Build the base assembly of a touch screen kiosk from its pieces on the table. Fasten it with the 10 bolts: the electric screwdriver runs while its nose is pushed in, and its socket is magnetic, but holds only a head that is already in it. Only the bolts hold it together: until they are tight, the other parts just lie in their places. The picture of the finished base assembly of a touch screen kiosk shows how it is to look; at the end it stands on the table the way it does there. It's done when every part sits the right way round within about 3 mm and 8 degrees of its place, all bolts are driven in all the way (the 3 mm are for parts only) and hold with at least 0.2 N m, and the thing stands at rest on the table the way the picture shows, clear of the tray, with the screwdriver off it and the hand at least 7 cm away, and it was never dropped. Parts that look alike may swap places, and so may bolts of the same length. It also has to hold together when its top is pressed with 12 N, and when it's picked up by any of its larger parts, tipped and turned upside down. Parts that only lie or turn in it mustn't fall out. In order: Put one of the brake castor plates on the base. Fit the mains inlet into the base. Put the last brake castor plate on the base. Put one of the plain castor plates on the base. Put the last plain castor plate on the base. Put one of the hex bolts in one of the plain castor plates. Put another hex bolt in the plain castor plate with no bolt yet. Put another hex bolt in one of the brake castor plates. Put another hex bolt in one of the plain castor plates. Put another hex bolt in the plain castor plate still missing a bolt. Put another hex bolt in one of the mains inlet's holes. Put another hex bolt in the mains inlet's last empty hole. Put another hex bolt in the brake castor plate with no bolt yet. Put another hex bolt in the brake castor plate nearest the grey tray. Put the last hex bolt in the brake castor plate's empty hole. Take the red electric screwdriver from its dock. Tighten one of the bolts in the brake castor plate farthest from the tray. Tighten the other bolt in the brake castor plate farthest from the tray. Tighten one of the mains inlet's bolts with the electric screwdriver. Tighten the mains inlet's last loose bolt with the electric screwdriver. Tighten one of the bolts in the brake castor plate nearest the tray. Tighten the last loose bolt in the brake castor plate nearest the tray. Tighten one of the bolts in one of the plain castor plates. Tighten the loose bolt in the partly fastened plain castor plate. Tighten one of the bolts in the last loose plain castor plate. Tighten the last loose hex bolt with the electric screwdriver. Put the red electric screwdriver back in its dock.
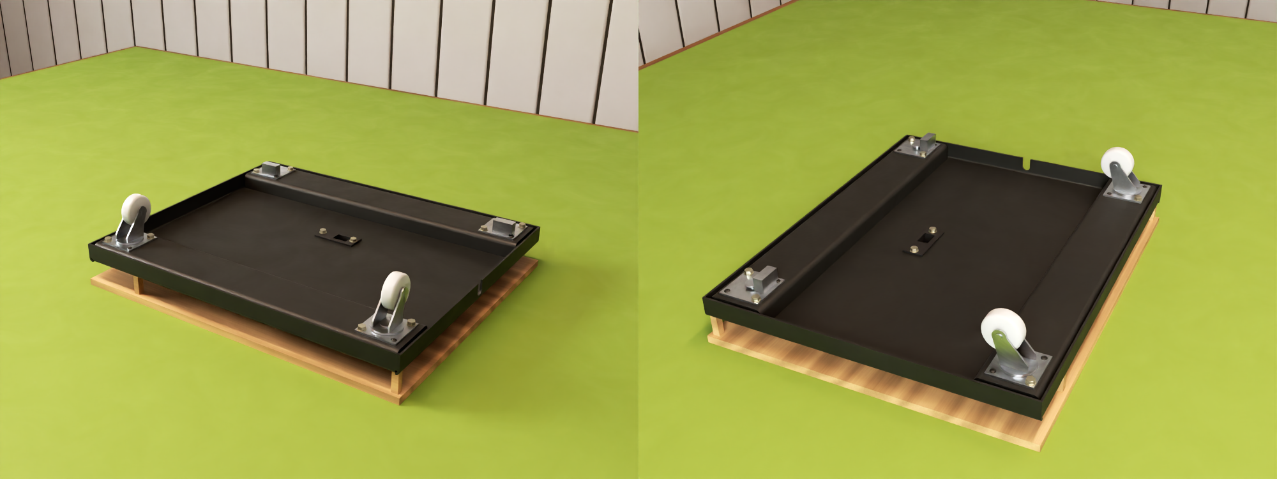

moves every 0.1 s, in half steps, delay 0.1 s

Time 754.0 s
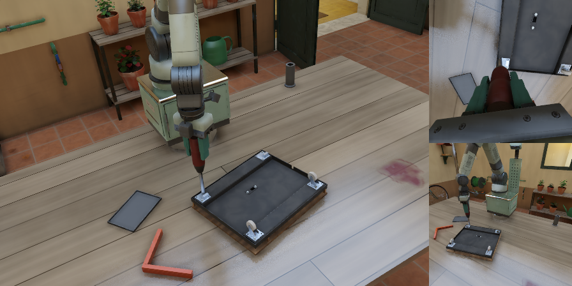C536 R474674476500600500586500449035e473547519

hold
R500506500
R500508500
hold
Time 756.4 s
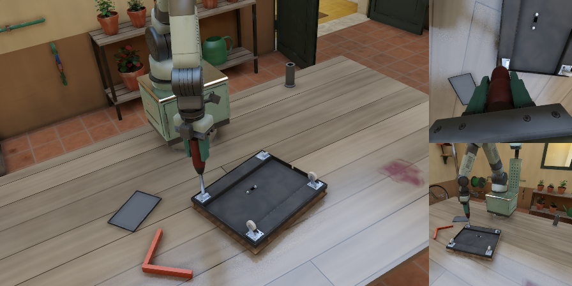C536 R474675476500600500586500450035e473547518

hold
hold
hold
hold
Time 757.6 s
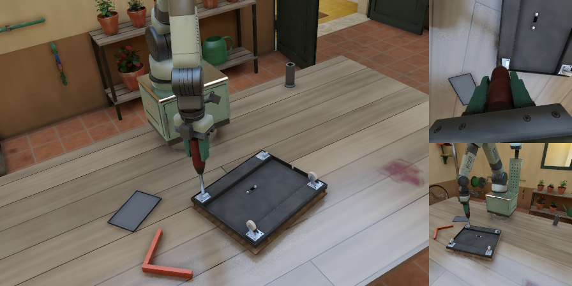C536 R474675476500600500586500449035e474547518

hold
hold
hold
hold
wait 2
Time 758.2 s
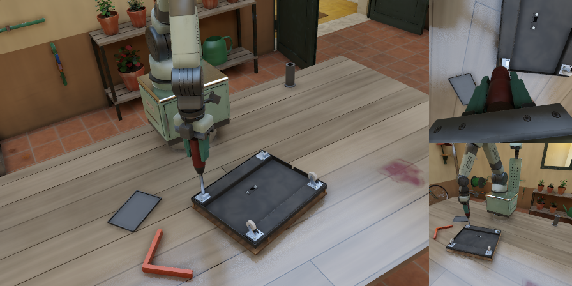C536 R474675476500600500586500449035e474547518

hold
hold
hold
hold
hold
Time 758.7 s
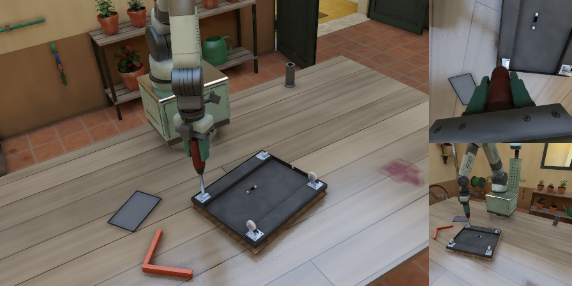C536 R474675476500600500586500449035e474547518

hold
hold
hold
hold
hold
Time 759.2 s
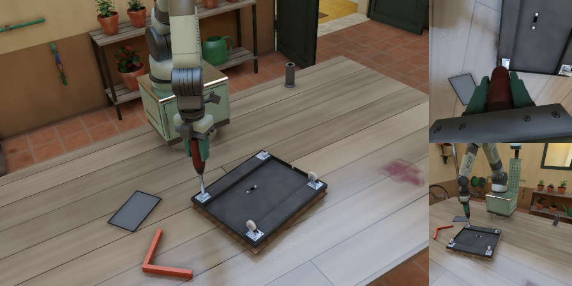C536 R474675476500600500586500449035e474547518

hold
R500502500
R500494500
R501480498
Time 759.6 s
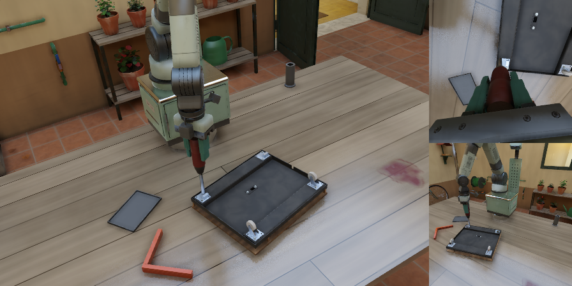C536 R474675476500600500586500449035e473547519

R501460496
R500456480
R497466455
R497484449
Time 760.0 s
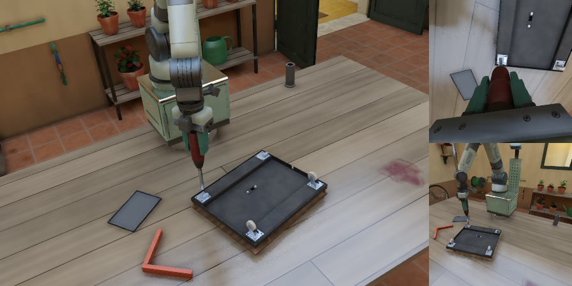C536 R474667471500600500586500449035e472545522

R497498462
R499504482
R499502494
hold
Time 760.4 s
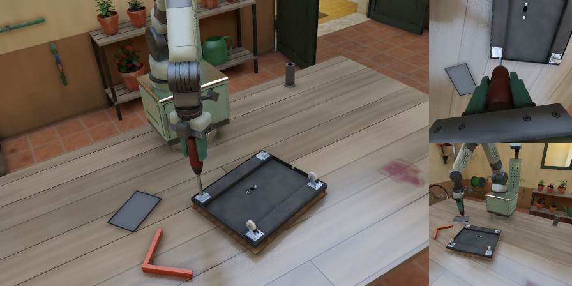C536 R473668466500600500586500449035e473547519

hold
R500498500
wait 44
R500500500
R502506501
R500514503
R500516503
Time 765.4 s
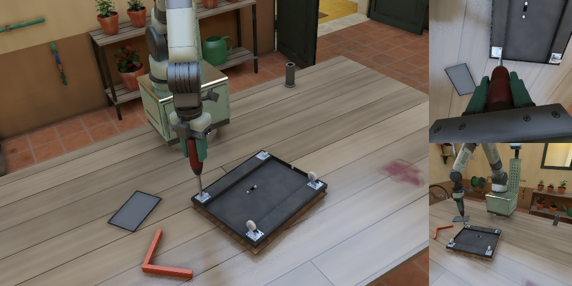C536 R474669466500600500586500449035e473548518

R500516503
R500510503
R502506501
R500502500
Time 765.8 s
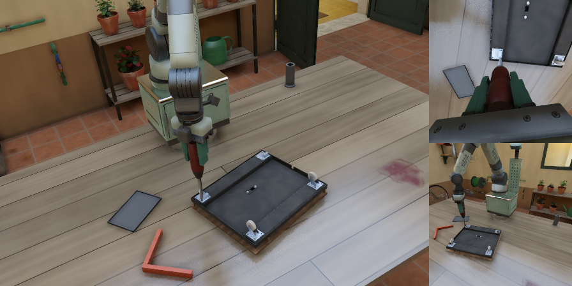C536 R474672467500600500586500449035e474549516

hold
hold
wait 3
R501500498
R501506498
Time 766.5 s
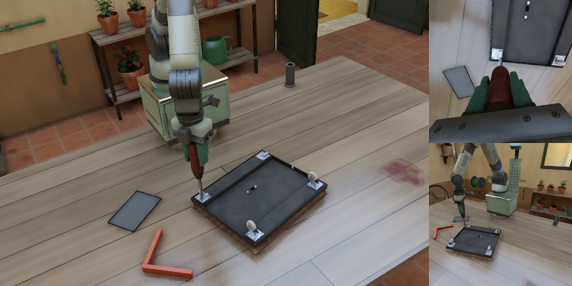C536 R474672467500600500586500449035e474549516

R500508500
R500510500
R500510500
hold
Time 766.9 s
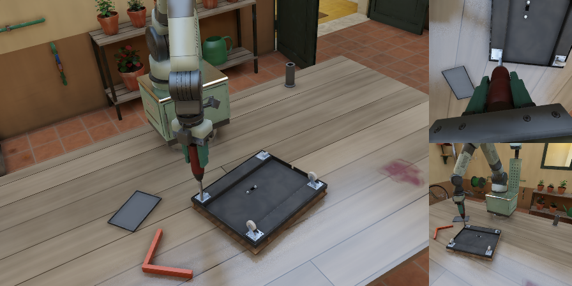C536 R474674467500600500586500449035e474549515

hold
R500508503
hold
hold
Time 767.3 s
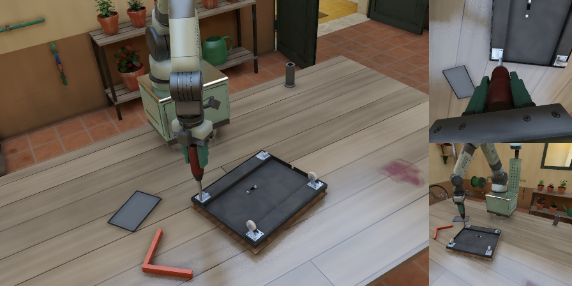C536 R474674467499600501586501449035e474550515

R501506498
R502508501
hold
R500506500
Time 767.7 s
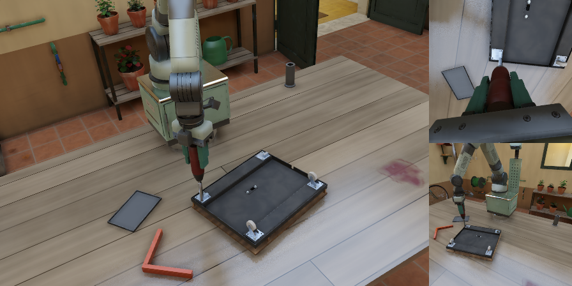C536 R474674467500600500586500449035e474550515

R500508500
hold
hold
hold
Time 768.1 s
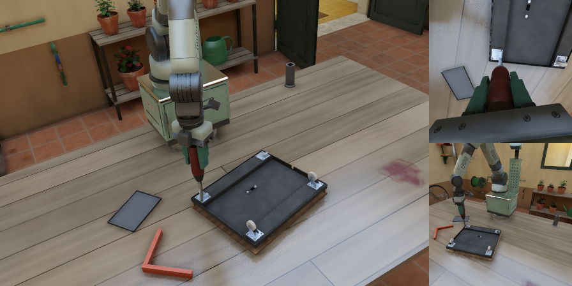C536 R474675467500600500586500449035e474550514

R502508501
hold
hold
hold
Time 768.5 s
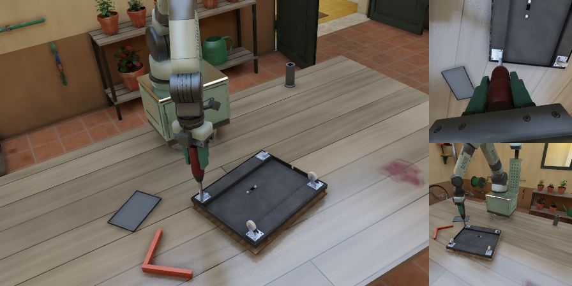C536 R474675467500600500586500449035e474550514

R500508500
hold
hold
hold
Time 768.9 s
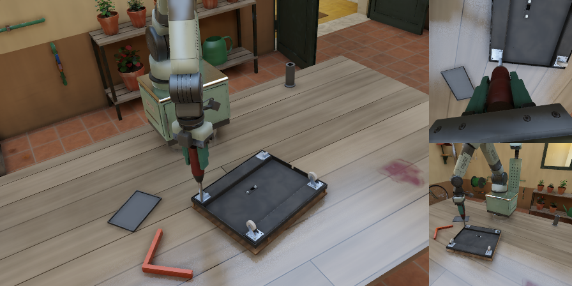C536 R474675467500600500586500449035e474550514

R502508501
hold
hold
hold
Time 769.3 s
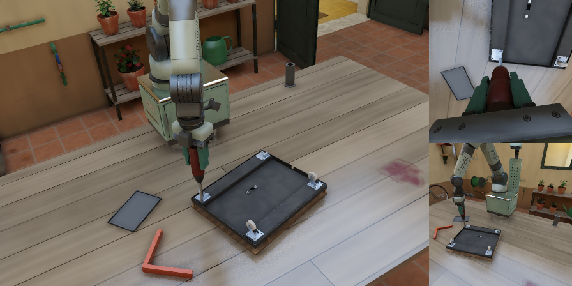C536 R474675467500600500586500449035e474550514

R500508500
hold
hold
hold
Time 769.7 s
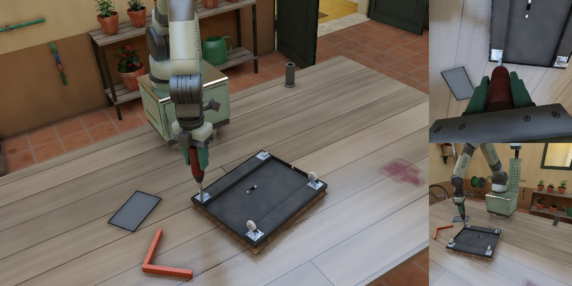C536 R474675467500600500586500449035e474550514

hold
hold
hold
hold
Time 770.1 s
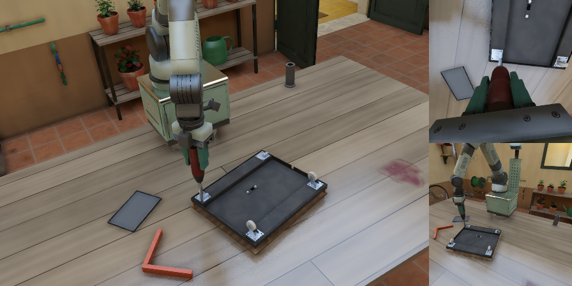C536 R474675467500600500586500449035e474550514

hold
hold
hold
hold
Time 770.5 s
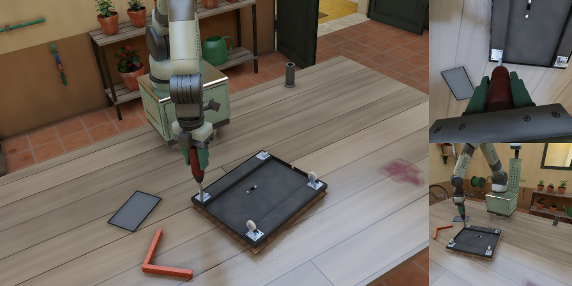C536 R474675467500600500586500449035e474550514

hold
hold
hold
hold
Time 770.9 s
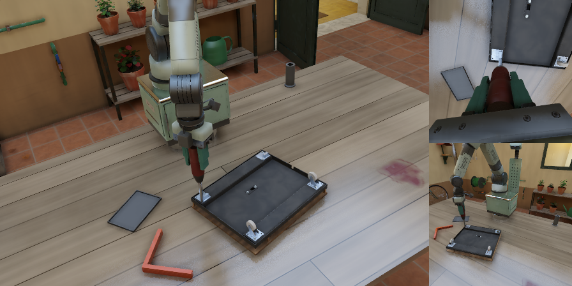C536 R474675467500600500586500449035e474550514

hold
hold
hold
hold
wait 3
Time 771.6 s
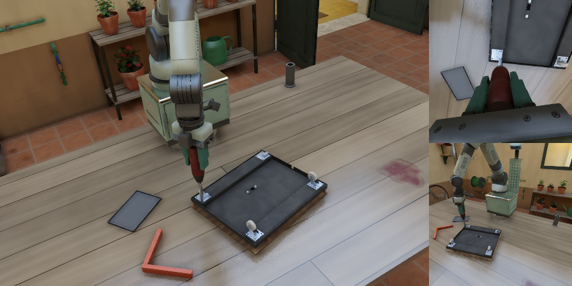C536 R474675467500600500586500449035e474550514

hold
hold
hold
hold
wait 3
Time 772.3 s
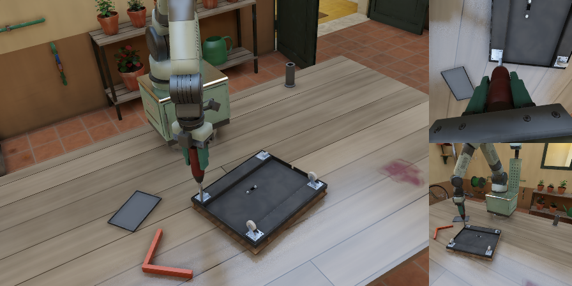C536 R474675467500600500586500449035e474550514

hold
hold
hold
hold
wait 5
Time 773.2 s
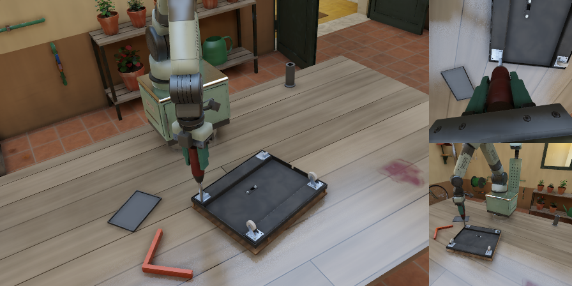C536 R474675467500600500586500449035e474550514

hold
hold
hold
hold
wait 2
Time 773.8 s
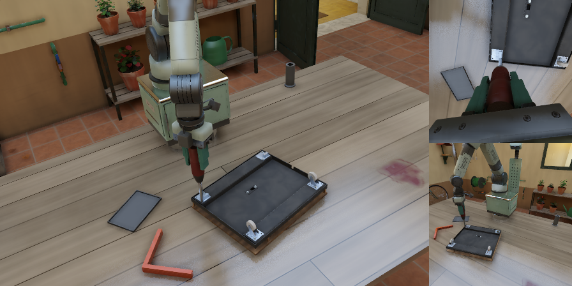C536 R474675467500600500586500449035e474550514

hold
hold
hold
hold
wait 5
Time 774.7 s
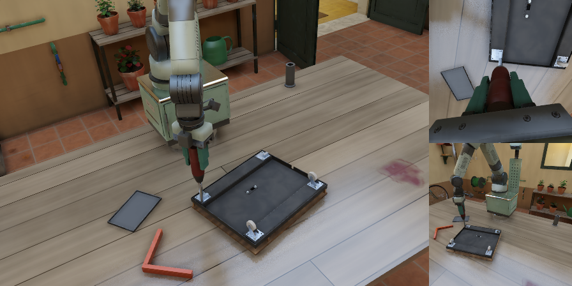C536 R474675467500600500586500449035e474550514

hold
hold
R502500501
R502488501
R505470494
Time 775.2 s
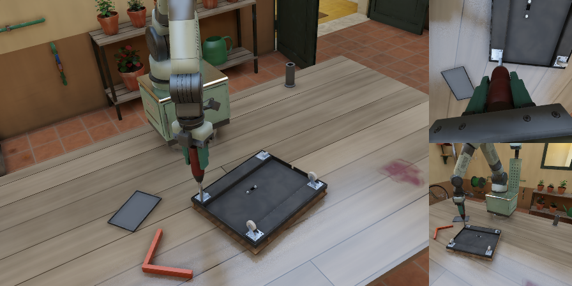C536 R474675467500600500586500449035e474550514

R511452483
R526446464
R542456446
R556466435
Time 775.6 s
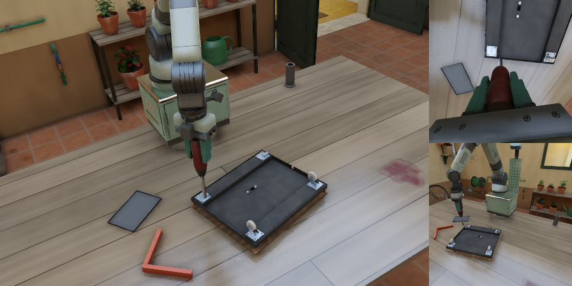C536 R479665460500600500586500449035e476549517

R561468428
R564476428
R564484428
R567492431
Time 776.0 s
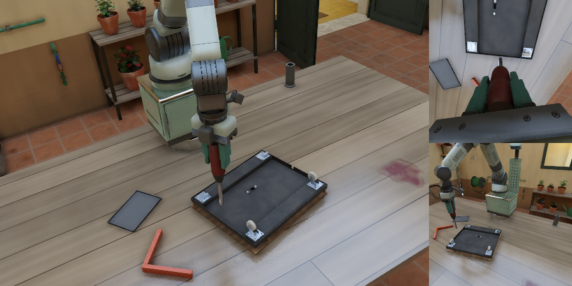C536 R492660444500600500586500449035e482555511

R572494434
R570502440
R560510446
R540518462
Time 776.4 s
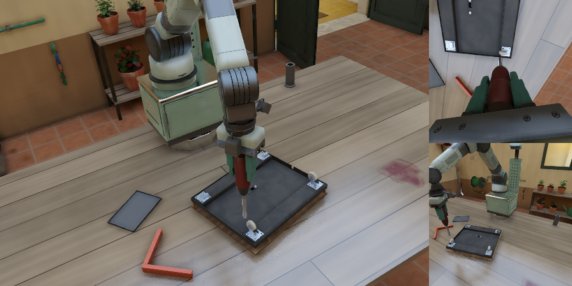C536 R506660431500600500586500449035e489567503

R519522482
R507516495
hold
hold
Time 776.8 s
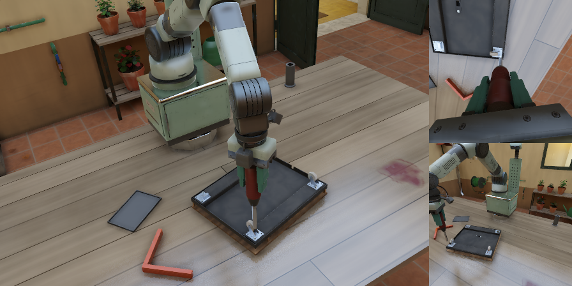C536 R509664429500600500586500449035e490570500

hold
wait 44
R500504500
R500518497
R500530497
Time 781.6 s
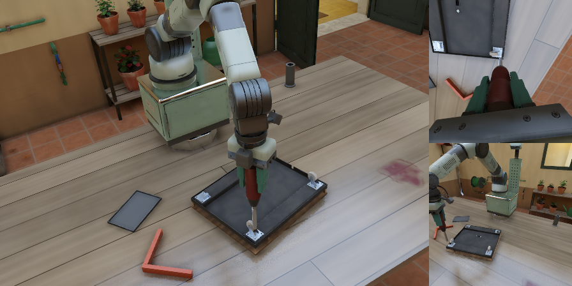C536 R509666429500600500586500449035e491571500

R501534498
R500530500
R500518500
R500506500
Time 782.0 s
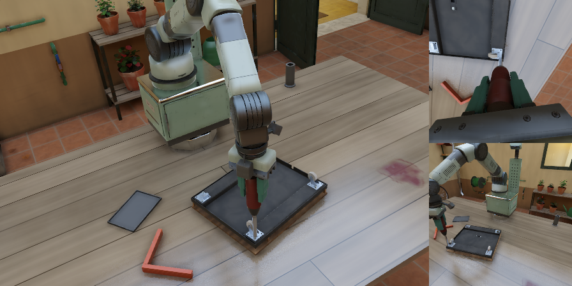C536 R509672429500600500586500449035e491574498

hold
R500500500
hold
hold
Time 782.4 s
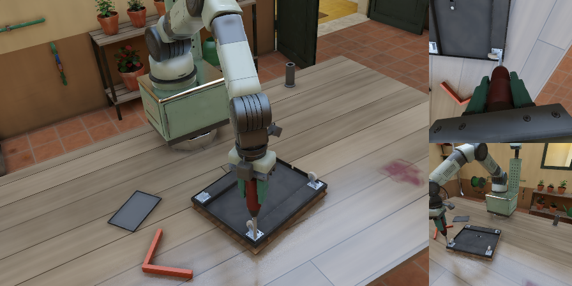C536 R509672429500600500586500449035e491574498

Re493496499
hold
R500502500
R502508501
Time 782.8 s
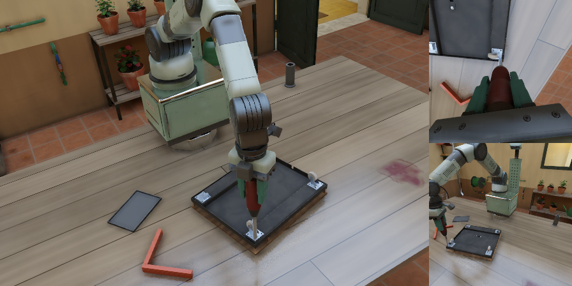C536 R509673429500600500586500449035e491574497

R500512500
R500514500
hold
hold
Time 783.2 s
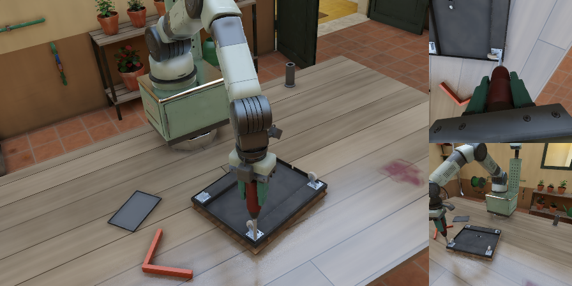C536 R509674428499600499586500449035e491575497

hold
R503510505
R503512502
R503510502500500497500
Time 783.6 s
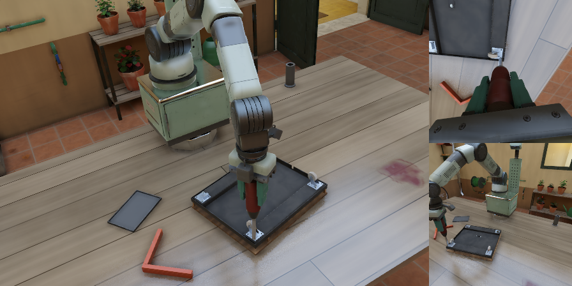C536 R508674429498600500586502449035e491575497

R504510501
hold
hold
R500508500
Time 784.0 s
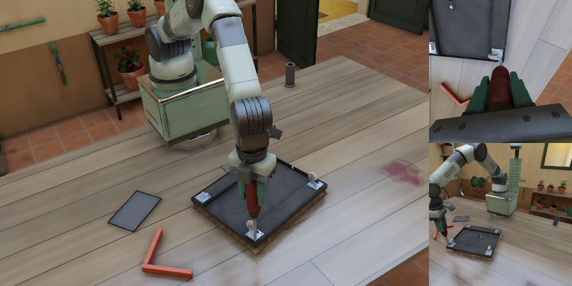C536 R509674429499600500586501449035e491575497

R500510500
hold
hold
R500510500
